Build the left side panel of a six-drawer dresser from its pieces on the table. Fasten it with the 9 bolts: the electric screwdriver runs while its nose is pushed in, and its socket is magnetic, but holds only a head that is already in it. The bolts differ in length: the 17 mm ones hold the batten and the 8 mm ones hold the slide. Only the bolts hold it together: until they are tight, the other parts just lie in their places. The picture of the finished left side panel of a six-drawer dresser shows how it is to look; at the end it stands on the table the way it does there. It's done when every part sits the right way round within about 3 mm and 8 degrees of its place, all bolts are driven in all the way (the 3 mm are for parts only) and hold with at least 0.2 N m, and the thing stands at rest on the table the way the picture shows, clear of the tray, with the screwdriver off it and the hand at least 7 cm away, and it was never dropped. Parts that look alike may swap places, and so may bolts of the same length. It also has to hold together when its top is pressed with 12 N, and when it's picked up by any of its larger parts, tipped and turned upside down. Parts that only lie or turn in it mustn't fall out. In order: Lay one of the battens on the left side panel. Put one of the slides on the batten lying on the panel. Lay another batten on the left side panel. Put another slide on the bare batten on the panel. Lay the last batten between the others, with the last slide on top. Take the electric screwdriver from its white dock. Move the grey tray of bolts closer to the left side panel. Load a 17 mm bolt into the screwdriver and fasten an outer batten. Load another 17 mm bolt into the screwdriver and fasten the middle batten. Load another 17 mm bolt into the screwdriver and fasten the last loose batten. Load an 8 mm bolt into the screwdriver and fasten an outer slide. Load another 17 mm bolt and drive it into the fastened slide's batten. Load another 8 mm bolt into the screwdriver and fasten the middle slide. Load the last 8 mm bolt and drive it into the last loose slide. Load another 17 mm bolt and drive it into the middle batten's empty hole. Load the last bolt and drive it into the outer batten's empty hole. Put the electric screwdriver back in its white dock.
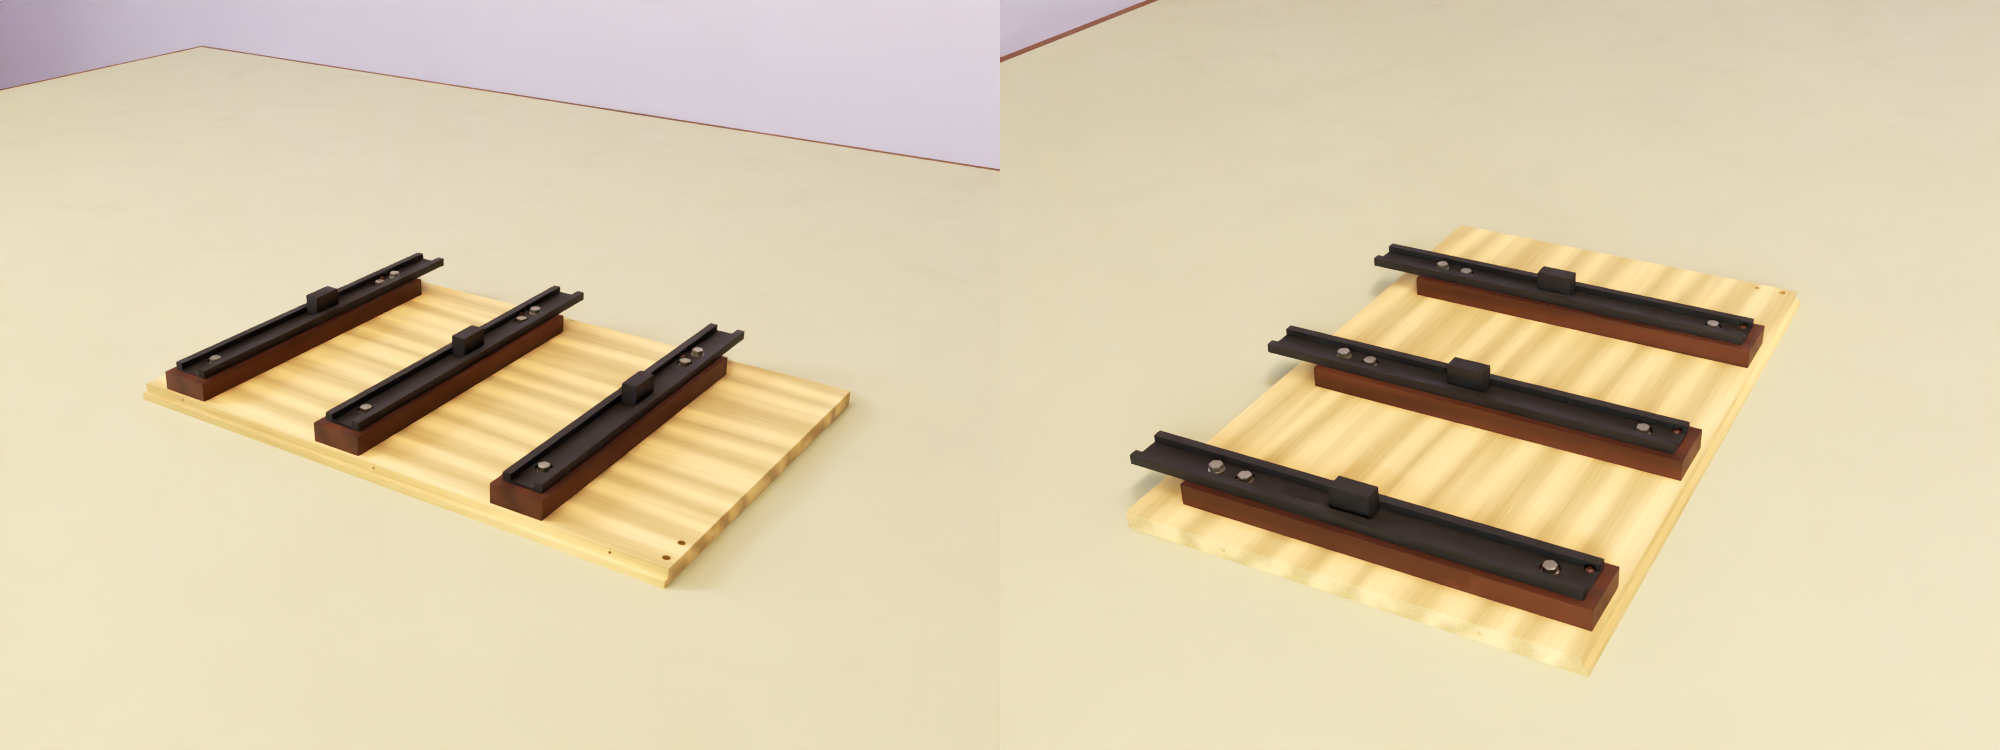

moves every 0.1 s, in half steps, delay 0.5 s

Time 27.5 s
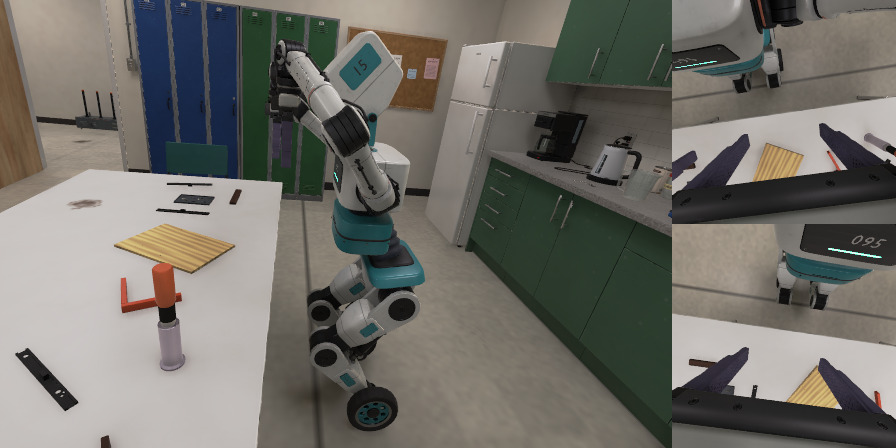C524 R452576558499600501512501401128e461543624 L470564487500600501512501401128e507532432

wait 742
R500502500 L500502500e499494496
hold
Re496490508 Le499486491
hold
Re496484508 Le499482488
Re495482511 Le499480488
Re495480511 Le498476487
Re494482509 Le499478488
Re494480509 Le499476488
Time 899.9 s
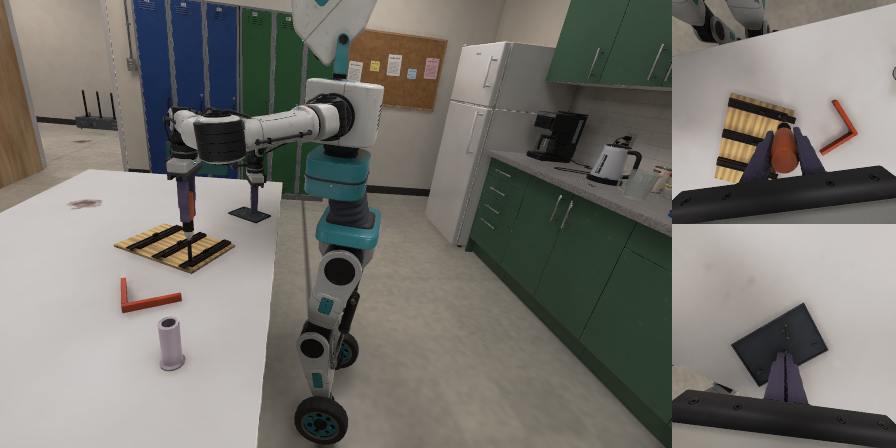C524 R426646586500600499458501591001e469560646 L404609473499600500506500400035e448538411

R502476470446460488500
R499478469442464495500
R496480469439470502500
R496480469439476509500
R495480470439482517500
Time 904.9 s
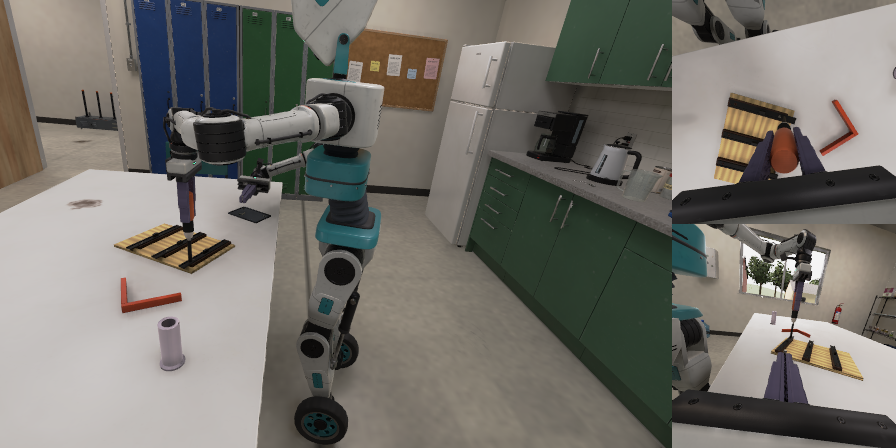C524 R421625562493513401400499507001e493586640 L404609473499600500506500400035e448538411

L502476499500496500500
L501458502499496498500
L502440513
L504444531500502500500
L508458559500504500500
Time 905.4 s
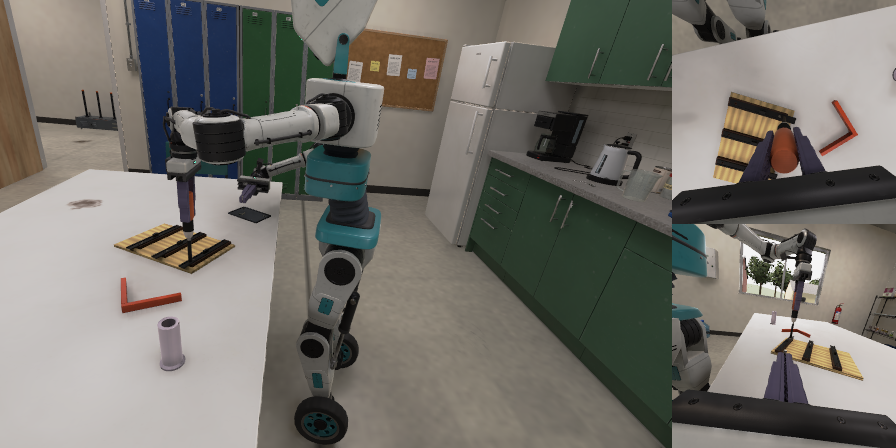C524 R421625562493513401400500507001e493586640 L404609473499600500508500400035e448538411

L511472582500504500500
L514478594500506500500e445490558
L517480594500506500500
L519482593500506500500
L520484595502506499500
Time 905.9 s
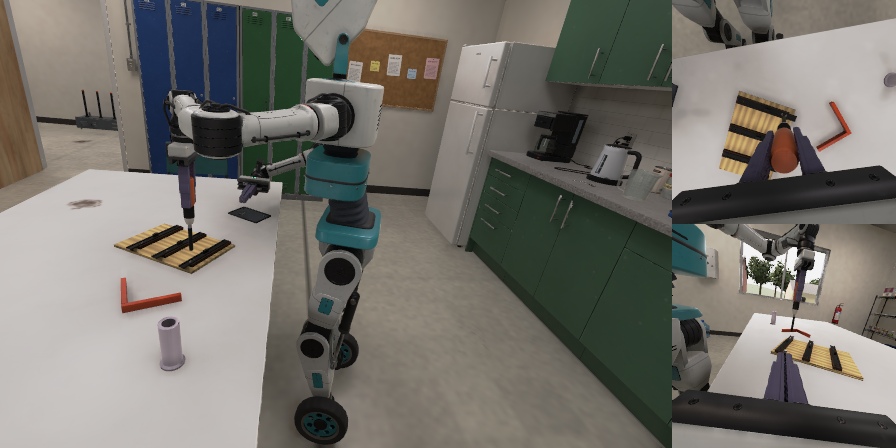C524 R420625562493513401400500507001e493586640 L405598476499600500509500400035e446535413

L519482593503506501500
L515478591501506502500
L513476592500506500500e468482581
L514478594502506499500
L515478595
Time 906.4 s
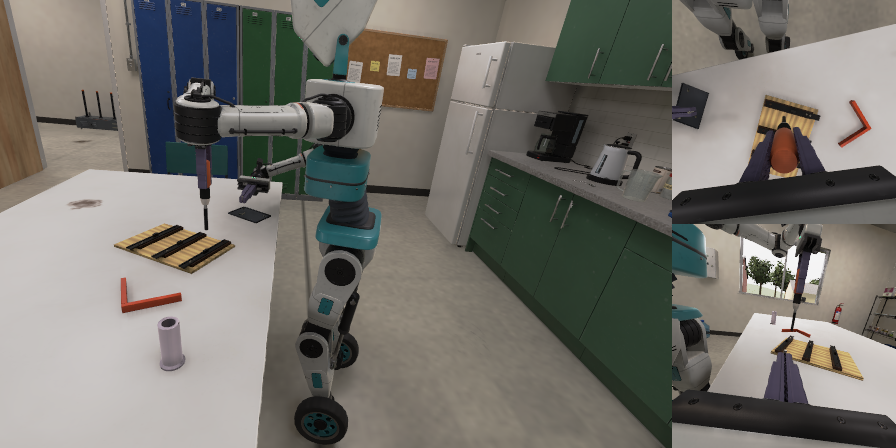C524 R420625562493513401400500507001e493586640 L409592500500600499504499400035e431533430

L515478595501504502500
L511476593501506502500
L508478588501506502500
L510484580503506501500
L512492572
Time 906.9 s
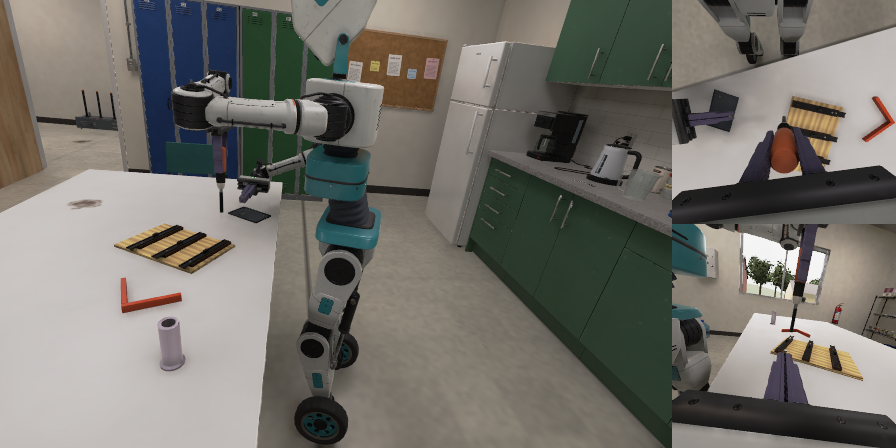C524 R420625562493513401400500507001e493586640 L413587525500600499499499400035e421530452

L511498560e508490555
Re498496504 L508502548
L503502534
L503502522
hold
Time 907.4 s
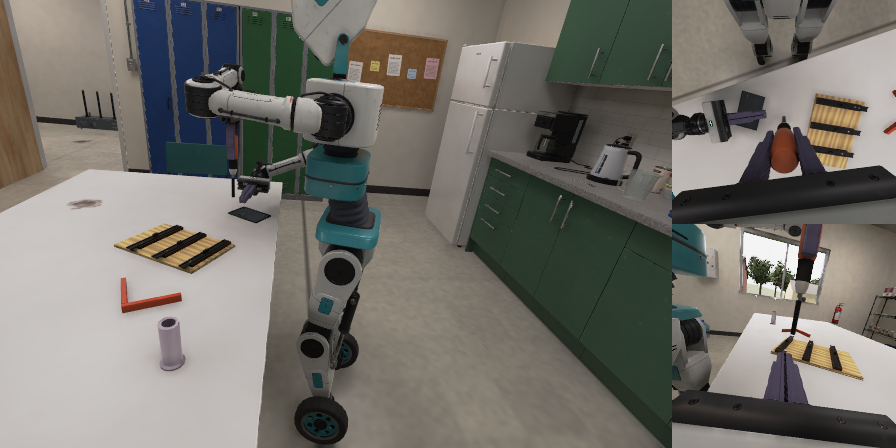C524 R420625562493513401400500507001e493586640 L416581550500600499494499400035e419527477

R500500500 L501498502
hold
hold
hold
hold
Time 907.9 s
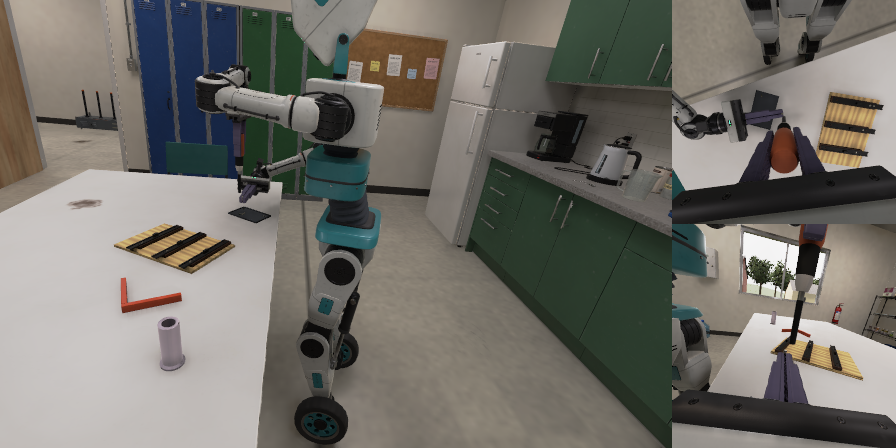C524 R420625562493513401400500507001e493586641 L418582562500600500494500400035e421525488

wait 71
L503498501
L507502500
L512506499
L510510501
L507510500
L504508499
L500506500
hold
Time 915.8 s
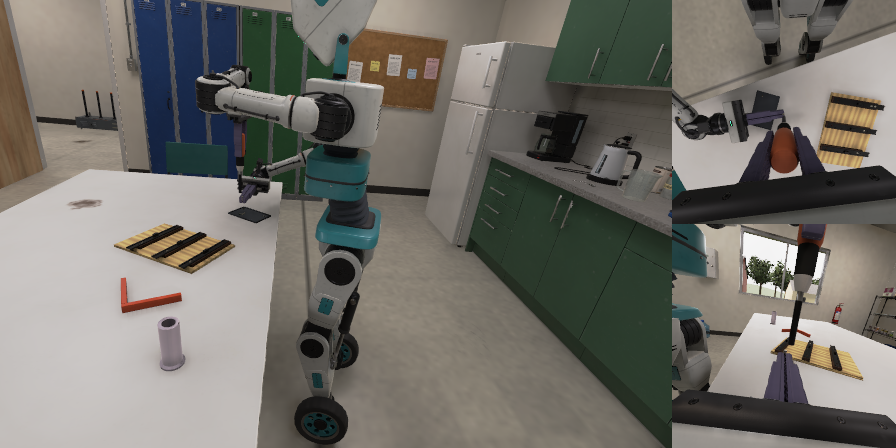C524 R420625562493513401400500507001e493586641 L419582562500600500494500400035e421526488

L500500500
hold
hold
hold
hold
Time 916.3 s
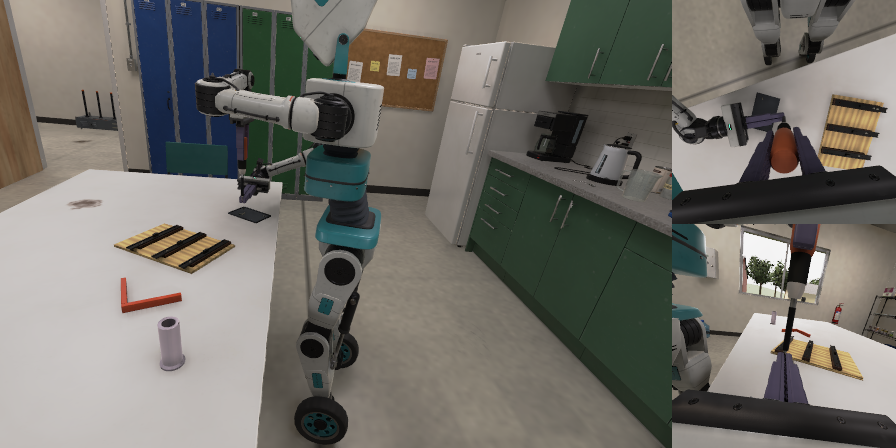C524 R420625562493513401400500507001e493586641 L420585562500600500494500400035e421527488

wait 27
L502498499
hold
L502498499498496501500
L501498502498482501500
L498500501499476498500
L498500501499506498500
R500498500 L500500500500536500500
L502500499501530502500
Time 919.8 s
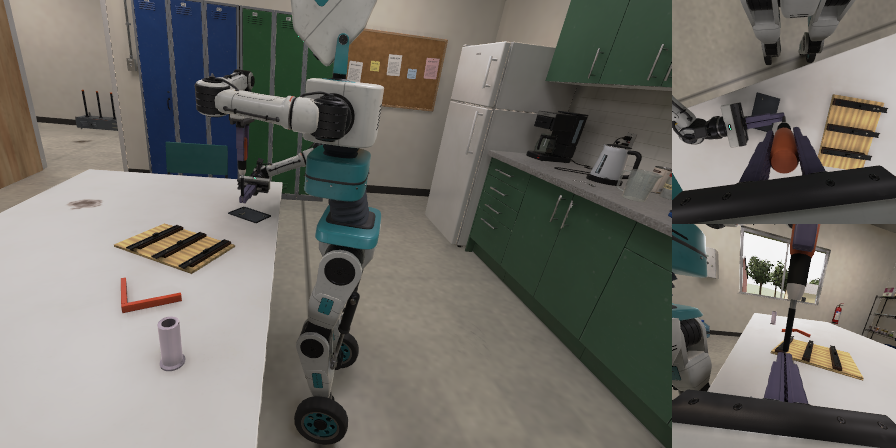C524 R420625562493513401400500507001e493586641 L420585562499600500494500400035e421527488

hold
L500500500500502500500
L500500500
hold
hold
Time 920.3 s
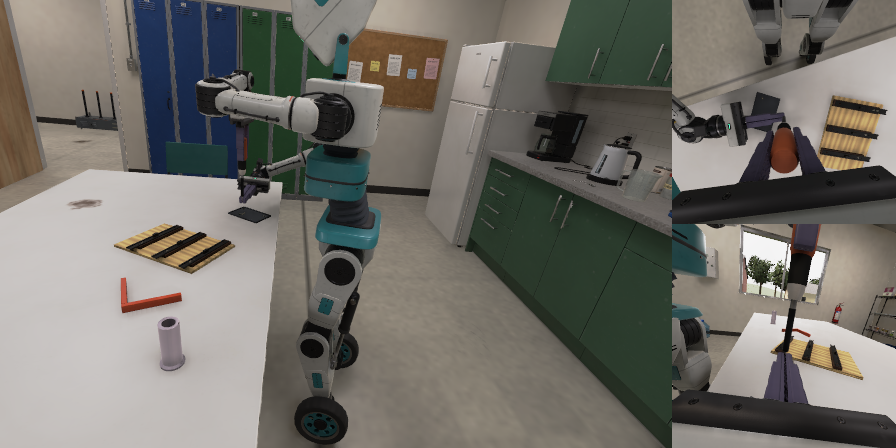C524 R420625562493513401400500507001e493586641 L420586562500600500491500400035e421528488

hold
hold
hold
hold
hold
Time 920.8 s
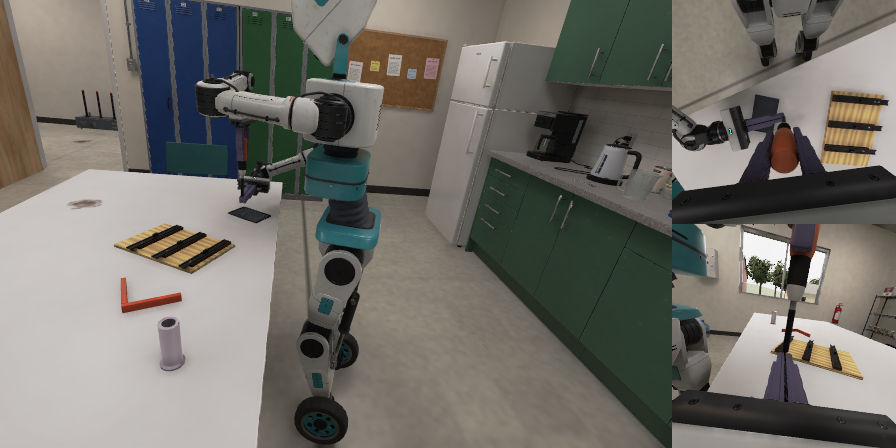C524 R420625562493514401400500507001e493586641 L420586562499600500486500401035e421528488

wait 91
R500500500500500500514
R500500500500500500512
hold
hold
R501500504 L499496498
R502500511 L499496496
R502500518502498496500 L501498490
R505500526503496491500 L501500483
R510502527513492479500 L500500471
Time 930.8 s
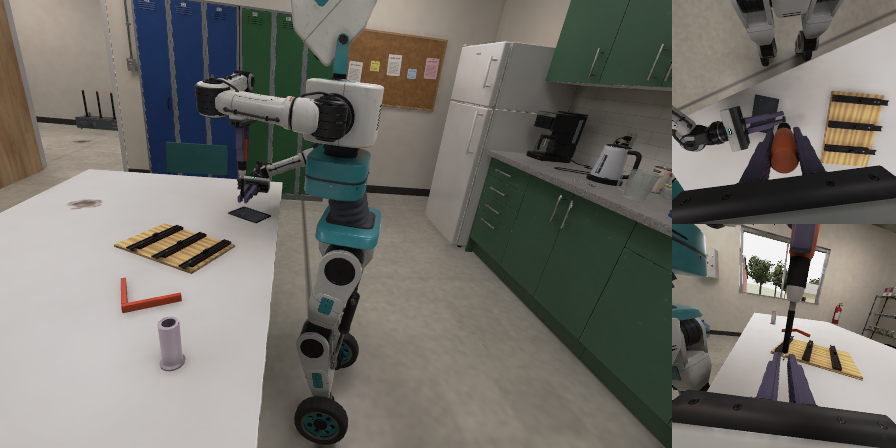C524 R420625562493514401400500507013e492586641 L420586562500600500486500401035e421528488

R518506519522484464500 L500502460
R522508512531482453500 L496504450
R527510508538484448500 L494508444
R528510510544488451500 L493512440
R527510511548494453500 L494514437e501504440
